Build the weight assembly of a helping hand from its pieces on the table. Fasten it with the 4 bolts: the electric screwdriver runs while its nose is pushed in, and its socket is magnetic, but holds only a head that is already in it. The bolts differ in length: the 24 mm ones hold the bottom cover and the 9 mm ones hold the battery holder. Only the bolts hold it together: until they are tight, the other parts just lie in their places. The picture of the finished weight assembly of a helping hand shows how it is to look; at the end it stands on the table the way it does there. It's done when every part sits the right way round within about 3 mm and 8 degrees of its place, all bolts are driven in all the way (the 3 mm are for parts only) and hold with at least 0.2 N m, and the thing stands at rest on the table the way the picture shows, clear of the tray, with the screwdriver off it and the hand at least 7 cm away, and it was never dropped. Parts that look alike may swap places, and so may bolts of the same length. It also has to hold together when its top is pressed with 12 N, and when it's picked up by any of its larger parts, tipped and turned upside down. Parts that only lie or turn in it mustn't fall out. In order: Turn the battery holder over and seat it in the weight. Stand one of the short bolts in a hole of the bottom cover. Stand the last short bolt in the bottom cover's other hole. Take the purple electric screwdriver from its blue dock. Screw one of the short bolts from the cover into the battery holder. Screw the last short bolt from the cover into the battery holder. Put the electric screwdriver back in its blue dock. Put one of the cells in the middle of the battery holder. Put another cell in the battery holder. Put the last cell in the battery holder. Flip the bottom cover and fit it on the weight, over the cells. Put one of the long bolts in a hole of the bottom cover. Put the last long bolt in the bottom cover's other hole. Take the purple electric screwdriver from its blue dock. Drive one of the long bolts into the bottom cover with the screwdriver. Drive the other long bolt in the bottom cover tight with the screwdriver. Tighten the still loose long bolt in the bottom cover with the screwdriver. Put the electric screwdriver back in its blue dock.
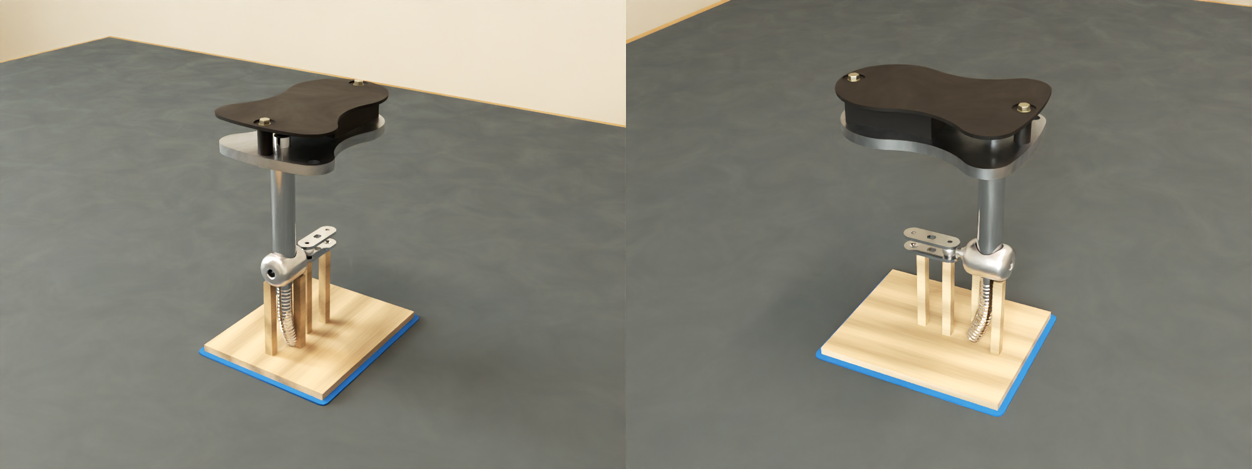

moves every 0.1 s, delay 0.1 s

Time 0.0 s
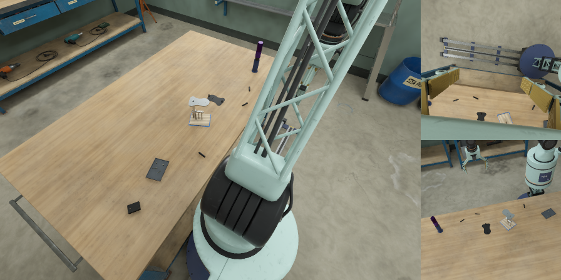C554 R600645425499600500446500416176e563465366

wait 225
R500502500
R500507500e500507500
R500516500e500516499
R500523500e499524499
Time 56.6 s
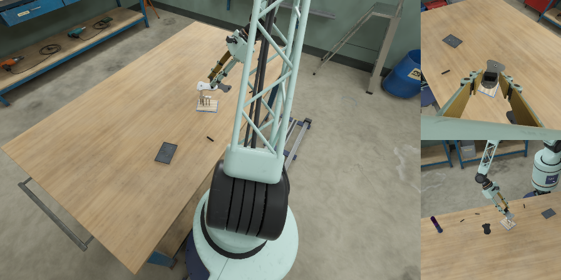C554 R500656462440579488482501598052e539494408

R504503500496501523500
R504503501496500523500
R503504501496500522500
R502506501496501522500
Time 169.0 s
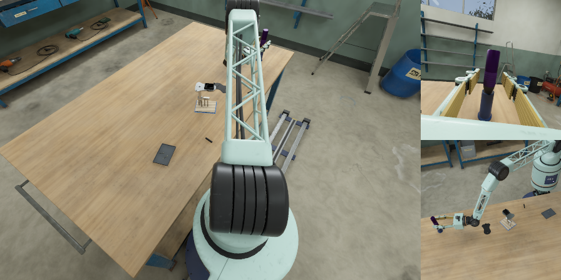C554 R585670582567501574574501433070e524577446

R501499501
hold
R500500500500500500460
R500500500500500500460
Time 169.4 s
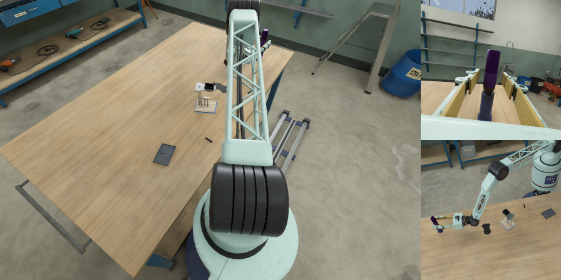C554 R585670583567501574574501433070e524577446

R500500500500500500460
R500500500500500500462
hold
hold
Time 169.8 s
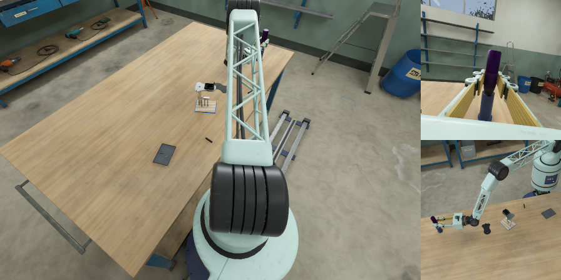C554 R585670583567501574574501433036e524577446

hold
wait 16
R500498500
R501493500
R501485500
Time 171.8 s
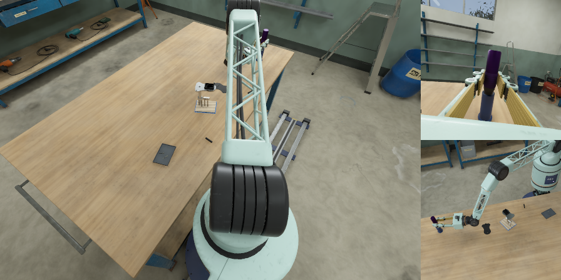C554 R585670583567501574574501433036e524577446

R500475500
R499466500
R499459500
R500456500
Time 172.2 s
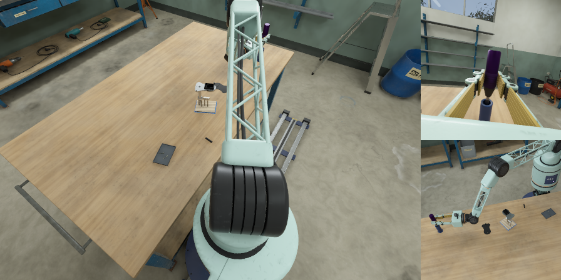C554 R585659583567501575575500433036e524569445

R501457501
R501463501
R500471500
R500481500
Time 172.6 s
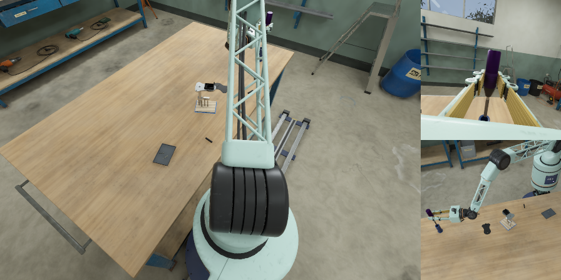C554 R585643583567502574574500433036e524555442

hold
hold
hold
hold
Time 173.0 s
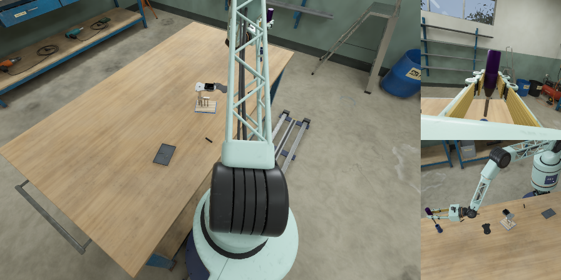C554 R585640583567501574574501433036e524551441

hold
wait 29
R499498500
R495494496500501500500
R488489491500503500500
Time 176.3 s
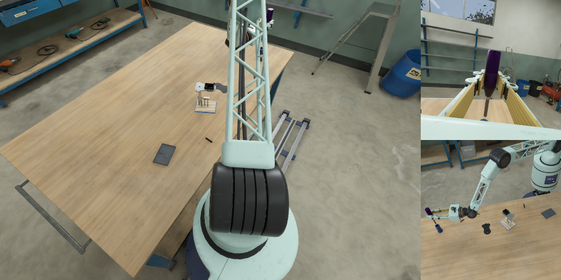C554 R585640583567501574574501433036e524552441

R480487485500505500500
R474487480500508500500
R469489474500509499500
R464492470500510499500
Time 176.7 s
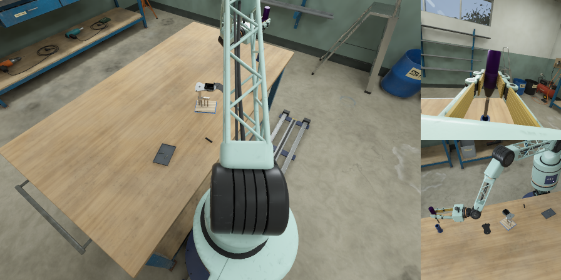C554 R576635576571501570570501429036e517546439

R463497468500510499500
R462500469501511499500
R462504469501511499500
R461507470500511499500
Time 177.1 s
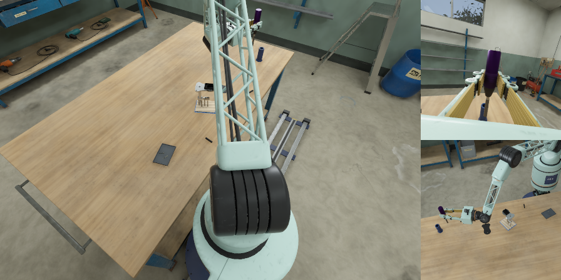C554 R561634563579501562562500421036e503541438

R461508469500511499500
R460508468501510500500
R461508468501510500500
R462508469500510499500
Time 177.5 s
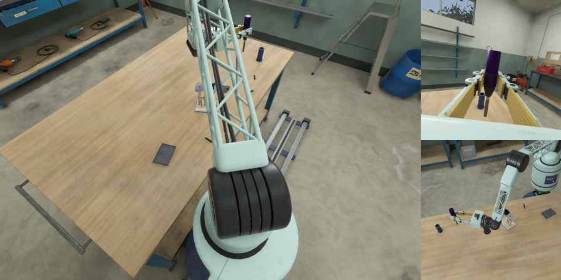C554 R545637550586500552552500414036e488543436

R463509469500510499500
R464511468500510499500
R464513467500510500500
R463514467500510500500
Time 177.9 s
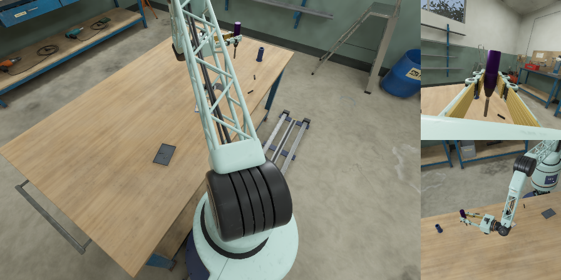C554 R530641537591500541541500409036e474546435

R463514467501510499500
R464515468501510499500
R464518470500510499500
R465520472500510499500
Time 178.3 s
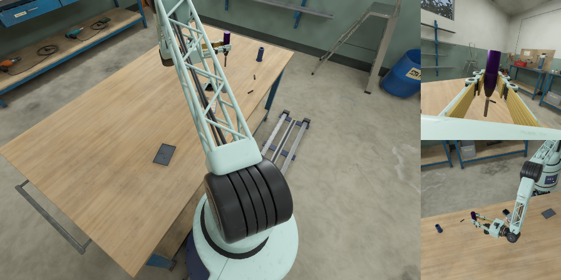C554 R515647524596500529529500404036e460552433

R467523475500509500500
R471525478500508499500
R478523483500506499500
R485519489500505499500
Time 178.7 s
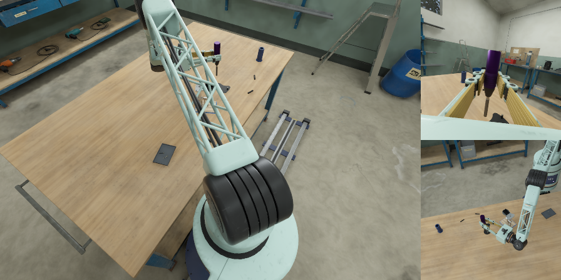C554 R503655515598500519519500402036e450563432

R493512493
hold
hold
hold
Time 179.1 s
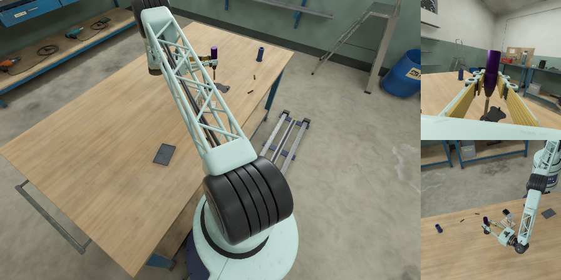C554 R499661512599499515515500401036e447571432

hold
hold
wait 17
R500500500
R500503500
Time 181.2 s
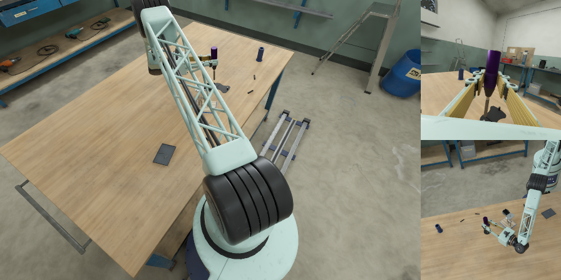C554 R499661512599499515515500401036e447570431

R500506501
R500509501
R500509501
R500508501
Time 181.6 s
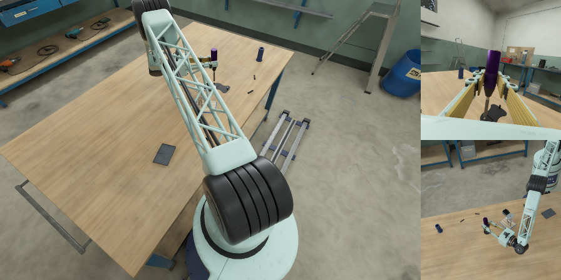C554 R499664512599499514514500401036e447573432

R500506500
R500504500
R500503500
R500503500
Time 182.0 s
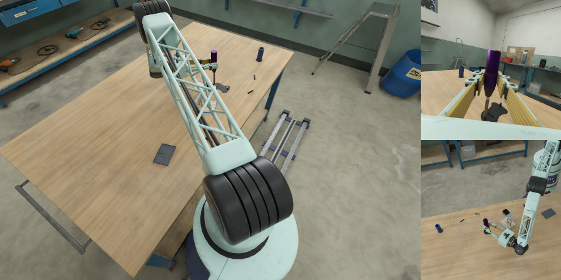C554 R499666513599499515515500401036e446576432

R501505500
R500505500
R500504500
hold
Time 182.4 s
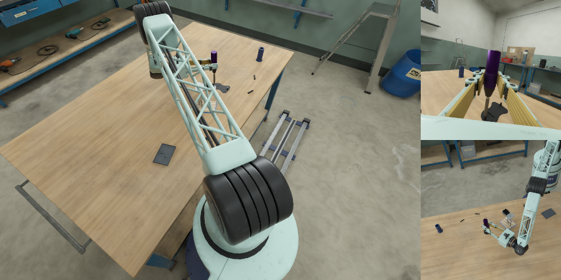C554 R499667513599498515515500401036e446577433

R500500500
R500496500
R500493500
R500490500
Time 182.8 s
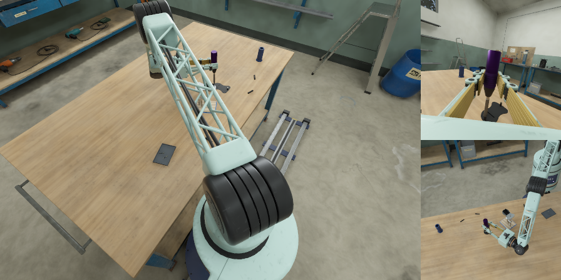C554 R499667513599499515515500401036e446576432

R500487499
R500488500
R500489500
R500493500500501500500
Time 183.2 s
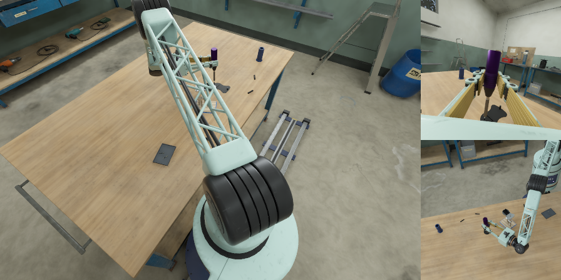C554 R499662513599499515515500401036e447572432

hold
hold
hold
hold
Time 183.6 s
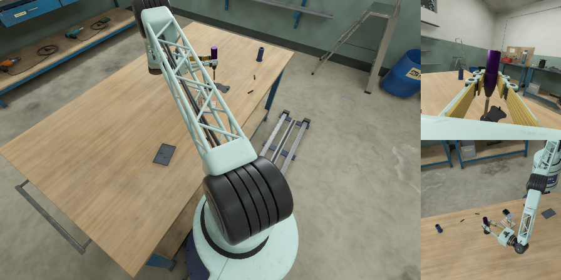C554 R499661513599500514514500401036e447571432

hold
hold
hold
hold
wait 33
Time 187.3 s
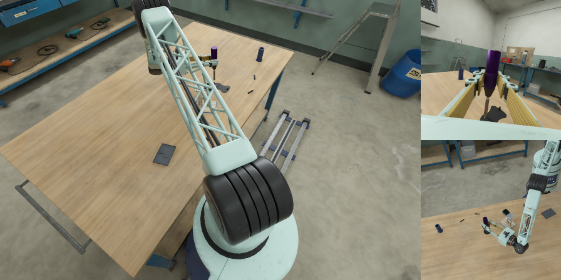C554 R499661513599499514514500401036e447571432

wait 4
R500495499
R499486498
R498476493500501500500
R497467486500503501500
R495462479500504500500
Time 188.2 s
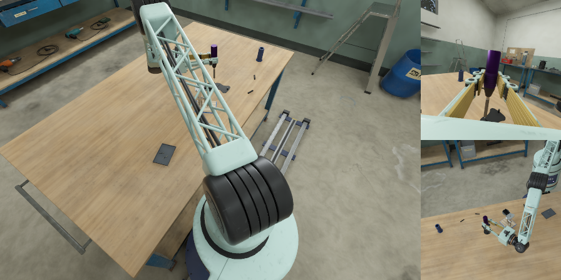C554 R499656511599499514514500401036e447566431

R493460474500505500500
R491461468500506500500
R492462463500507500500
R492465459500507499500
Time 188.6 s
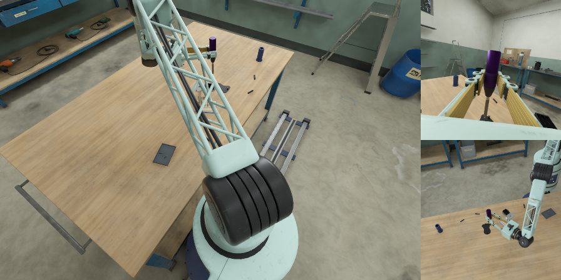C554 R496641501599500511511500401036e445549425

R491468456500507499500
R489472454500507499500
R489475451501507499500
R490483453500507500500
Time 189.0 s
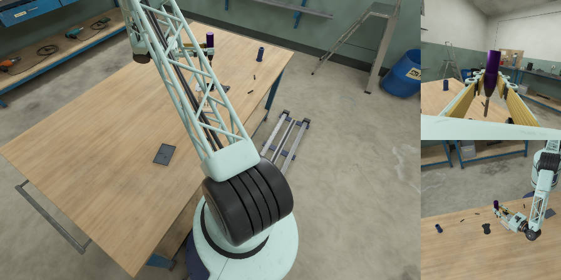C554 R493628483600500506506500400036e442533417

R491493456500507500500
R492502464500507499500
R493509473500506499500
R495509483
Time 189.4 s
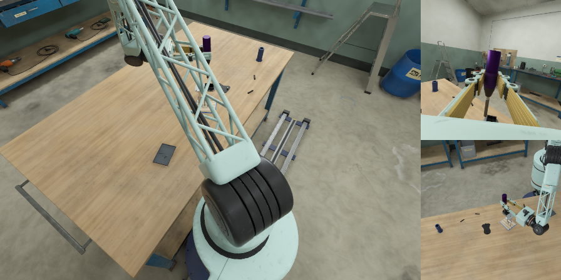C554 R489624466600500501501500400036e438525410

hold
R500501498
hold
hold
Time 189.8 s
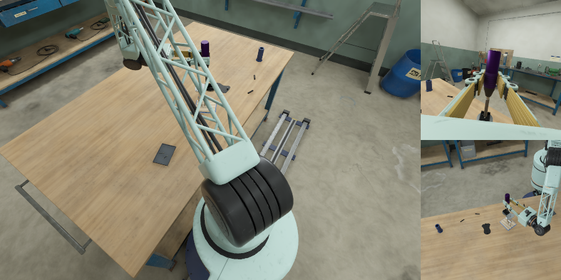C554 R488626461600499497497500400036e436527410

hold
hold
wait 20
R500500500
R500502500
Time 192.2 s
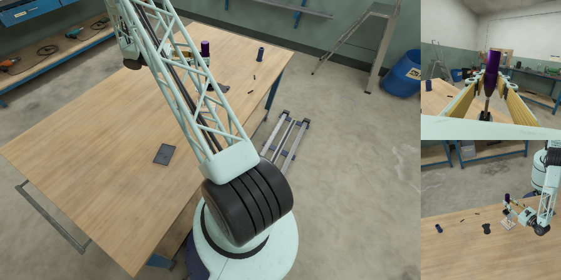C554 R488626461600499497497500400036e436527410

R500504501
R500506501
R500506500
R500506500
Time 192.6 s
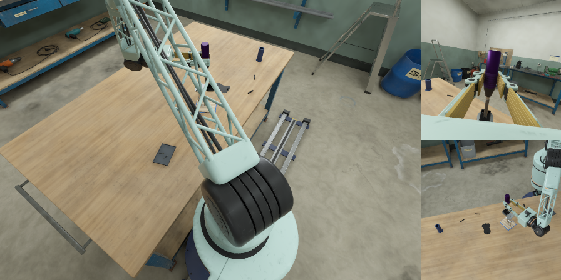C554 R488629461600499497497500400036e436528411

R500505500
R500503500
R500502499
hold
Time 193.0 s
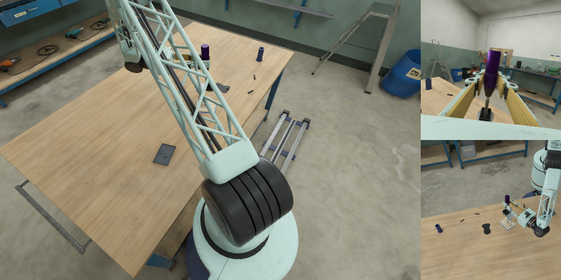C554 R488630461600499497497500400036e435530412

hold
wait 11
R500500500
R500502500
R500503500
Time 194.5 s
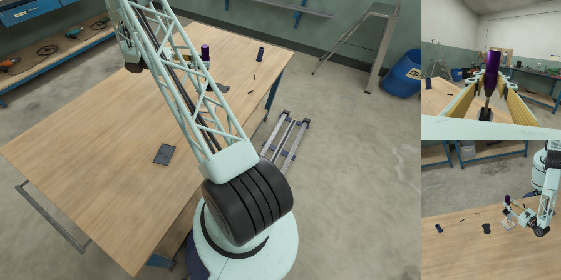C554 R488631461600499497497500400036e435530412

R500503500
R500502500
R500502500
R500503500
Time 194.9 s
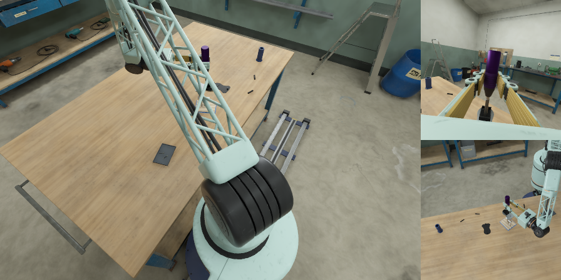C554 R488632461600499497497500400036e435531412

R500503500
R500503500
R500504500
hold
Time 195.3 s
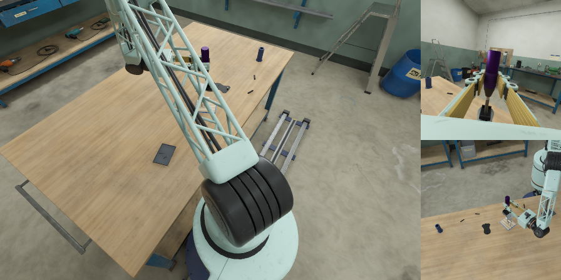C554 R488633461600499497497500400036e435532413

R500501500
hold
R500502500
hold
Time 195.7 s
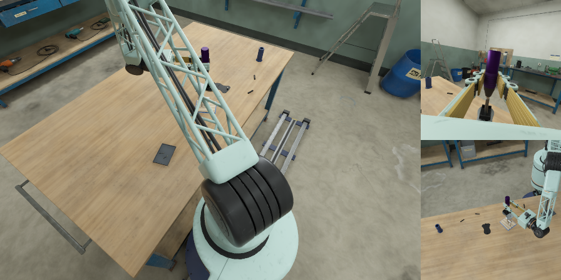C554 R488634461600499497497500400036e435533413

hold
R501502500
hold
R500502500
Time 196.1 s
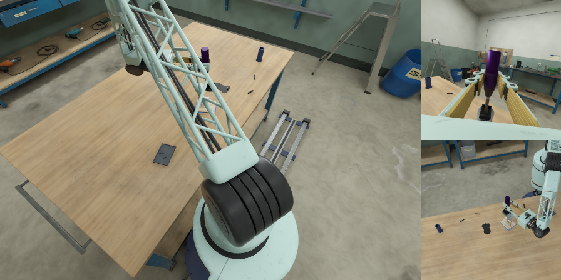C554 R488634461600499497497500400036e435533413

hold
R500503500
hold
hold
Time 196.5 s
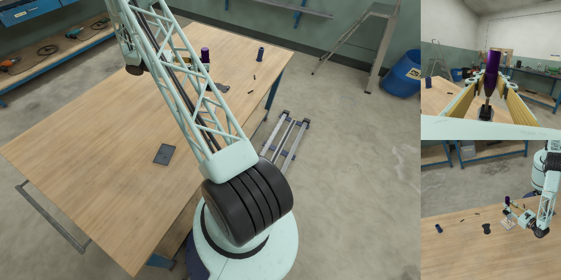C554 R488634461600499497497500400036e435533413

hold
hold
hold
hold
